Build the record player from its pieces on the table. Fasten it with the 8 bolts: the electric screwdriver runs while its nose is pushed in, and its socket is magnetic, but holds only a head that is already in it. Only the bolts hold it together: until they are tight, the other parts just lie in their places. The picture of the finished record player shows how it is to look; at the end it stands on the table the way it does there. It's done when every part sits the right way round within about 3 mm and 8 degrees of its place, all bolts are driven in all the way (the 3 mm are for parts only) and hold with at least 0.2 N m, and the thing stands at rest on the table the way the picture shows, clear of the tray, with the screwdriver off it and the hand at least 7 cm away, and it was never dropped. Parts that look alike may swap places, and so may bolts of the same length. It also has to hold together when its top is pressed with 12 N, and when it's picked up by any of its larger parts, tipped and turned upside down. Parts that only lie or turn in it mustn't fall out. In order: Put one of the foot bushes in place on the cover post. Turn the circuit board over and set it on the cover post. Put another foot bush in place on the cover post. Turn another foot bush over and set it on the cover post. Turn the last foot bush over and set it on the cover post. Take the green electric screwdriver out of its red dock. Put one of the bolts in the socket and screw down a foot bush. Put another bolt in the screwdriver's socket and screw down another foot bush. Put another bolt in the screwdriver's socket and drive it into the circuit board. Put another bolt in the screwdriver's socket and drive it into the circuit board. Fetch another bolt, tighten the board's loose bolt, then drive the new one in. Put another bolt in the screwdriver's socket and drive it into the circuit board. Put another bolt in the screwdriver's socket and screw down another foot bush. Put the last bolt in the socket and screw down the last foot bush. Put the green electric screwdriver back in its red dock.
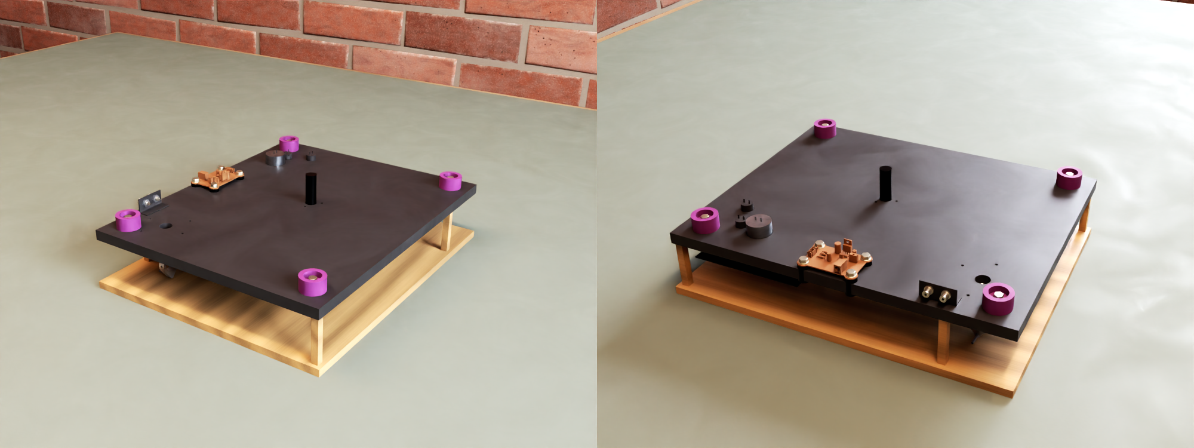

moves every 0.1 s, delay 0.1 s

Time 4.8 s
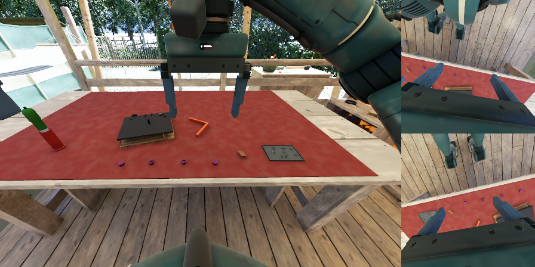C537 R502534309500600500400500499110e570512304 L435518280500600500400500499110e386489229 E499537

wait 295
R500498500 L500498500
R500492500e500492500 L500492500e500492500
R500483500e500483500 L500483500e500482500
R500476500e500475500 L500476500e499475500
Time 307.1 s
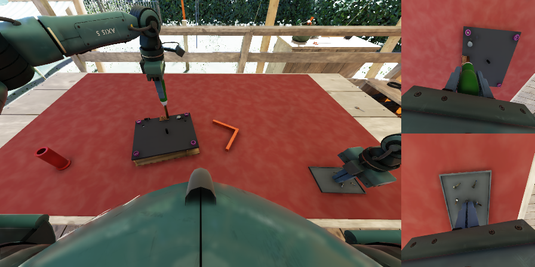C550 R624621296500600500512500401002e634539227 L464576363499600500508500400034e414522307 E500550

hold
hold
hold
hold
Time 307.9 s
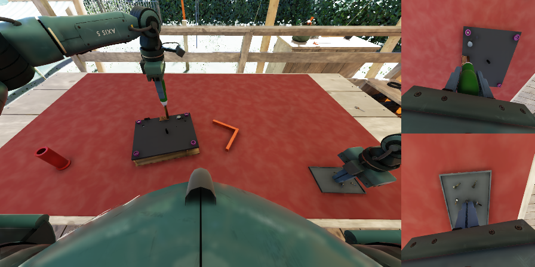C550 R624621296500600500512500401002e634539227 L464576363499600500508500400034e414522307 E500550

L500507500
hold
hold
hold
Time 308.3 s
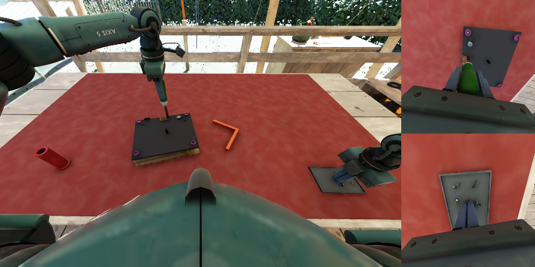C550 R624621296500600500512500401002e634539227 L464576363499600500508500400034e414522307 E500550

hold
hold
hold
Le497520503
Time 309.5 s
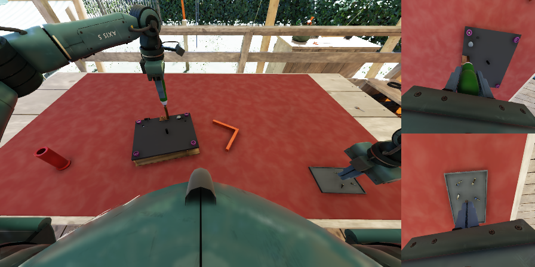C550 R624614296500600500512500401002e634538224 L464576363499600499512499401034e414526307 E500550

L500496500500503500500
L500496500500498500500
L500496500
L500496499
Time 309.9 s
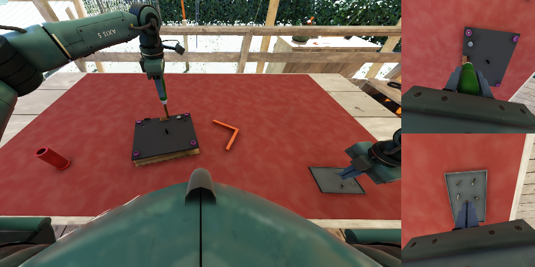C550 R624614296500600500512500401002e634538224 L464575363499600499512499401034e414525307 E500550

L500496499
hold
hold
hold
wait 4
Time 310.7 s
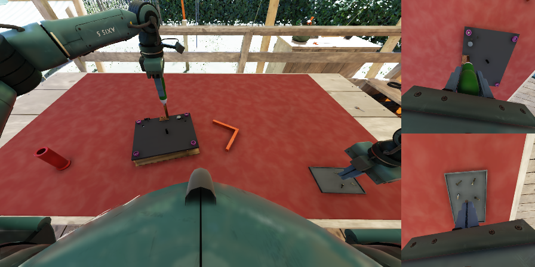C550 R624614296500600500512500401002e634538224 L464574363499600499512499401034e414525307 E500550

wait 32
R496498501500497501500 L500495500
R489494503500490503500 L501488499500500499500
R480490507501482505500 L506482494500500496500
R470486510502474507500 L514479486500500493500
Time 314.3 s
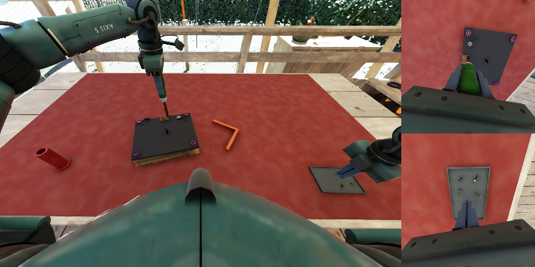C550 R620612297496600500525501403002e634538225 L465570362501600499512499401034e414523306 E500550

R462484513502467509500 L523478478500501489500
R457483515504463510500 L531479471500501485500
R455483515506461511500 L536482467500501482500
R454484514507461511500 L538484465500501481500
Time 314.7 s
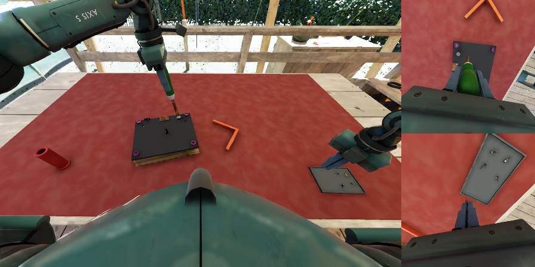C550 R602605303482598501570513429002e635538232 L477561350521598500510497401034e408523304 E500550

R455485514509462510500 L538486466500501482500
R454486515510463510500 L538488466500501482500
R454487515512463511500 L536491467500501482500e489508495
R453489514513463511500 L532495470500501483500
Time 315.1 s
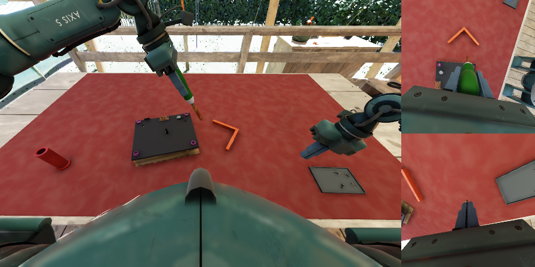C550 R582599309468595500592532479002e634538243 L492556336546589500508496400034e403527302 E500550

R453490514515463511500 L527500476500501487500
R454491514516464511500 L520505485500500492500
R455491515517465511500e494498528 L514508492500500495500
R456492514518466511500 L510509497
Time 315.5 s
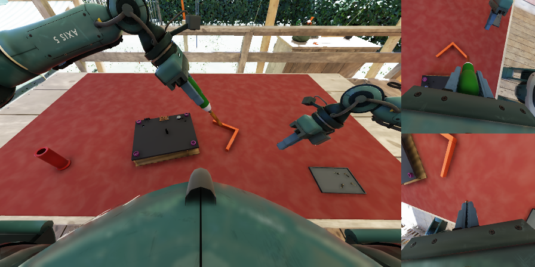C550 R563595316453588500582544536002e632539255 L502558328557582500507495400034e402531302 E500550

R456494514520466510500 L506507499
R455496514522467511500e490503529 L503504500
R456495515523469511500
R457495515524469511500
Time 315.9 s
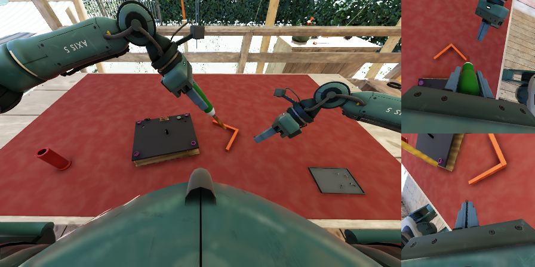C550 R544593322440580500546535581002e628540267 L503560328558582499507495400034e403531302 E500550

R459497514524471510500
R462498512523475509500
R469499509520480508500
R478499507515485506500
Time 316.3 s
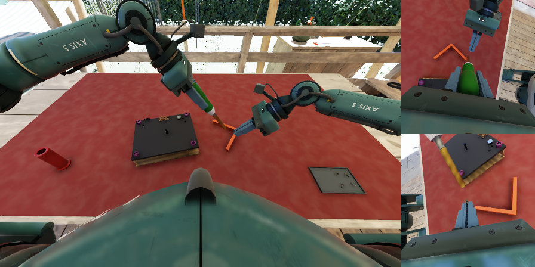C550 R528592327430571500509508599002e622544277 L503560328558582500507495400034e403531302 E500550

R488499505509492503500
R495500501503497501500
R499499500
hold
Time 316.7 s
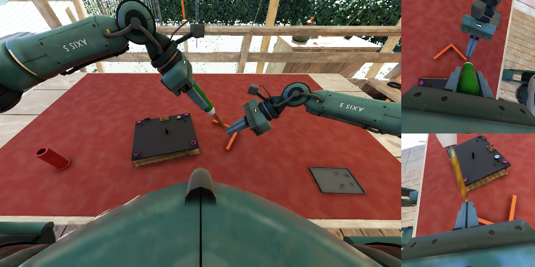C550 R525592328428569500501501600002e621545279 L503560328558582500507495400034e403531302 E500550

R500500500500500500500
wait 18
L501501500
L502502500
L502502500
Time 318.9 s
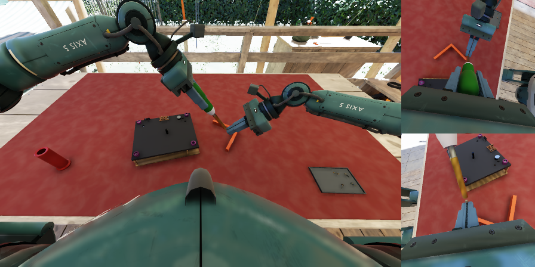C550 R525592328428569500501501600002e621545279 L504561328558582500507495400034e403532302 E500550

L501502500
L501502500
L502502500
L502501500
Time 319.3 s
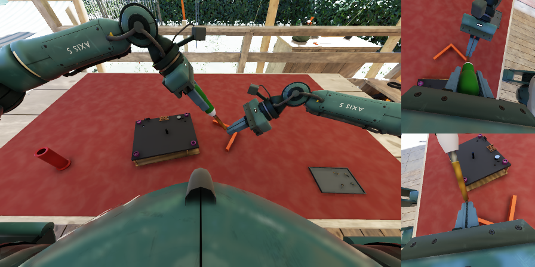C550 R525592328428569500501501600002e621545279 L504562328558582499507495400034e404532303 E500550

L501501500
R500499500 L501501500
hold
hold
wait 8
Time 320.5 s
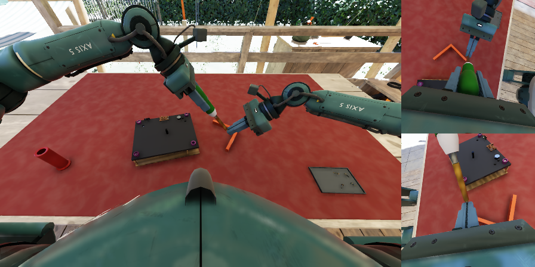C550 R525592328428570500501501600002e621545279 L505562329558582499507495400034e404532303 E500550

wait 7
L501501500499499500500
L501501500496494500500
L501501500492489500500
L501501500488483500500
L501501500484478500500
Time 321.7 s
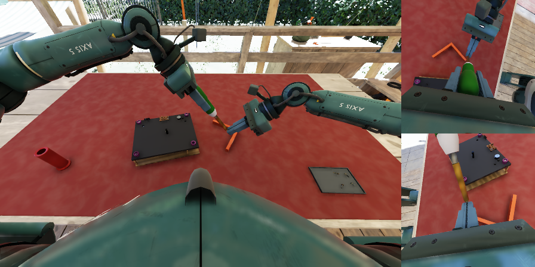C550 R525592328428570500501501600001e621545279 L505562329558582499517487402034e404532303 E500550

L501501500483475500500
L501501500482474500500
L500501501482474500500
L500500501482474500500e500492499
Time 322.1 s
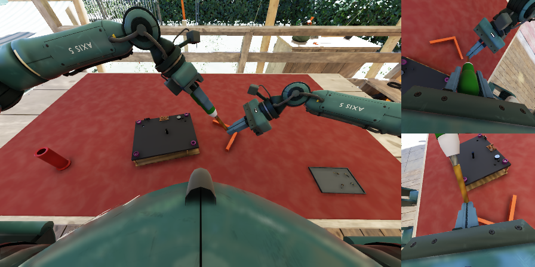C550 R525592328428570500501501600001e621545279 L505562329558581499550464421034e403530302 E500550

L501500500482474500500
L501499500482474500500
L501500500483475500500
L501500500487481500500
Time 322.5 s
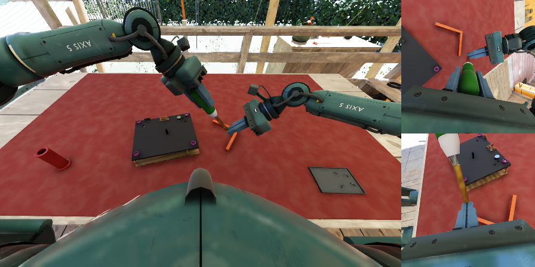C550 R525592328428569500501501600001e621545279 L505563329558581500573447457034e403527302 E500550

L501500500496494500500
L501500500503504500500
L501500500504505499500
hold
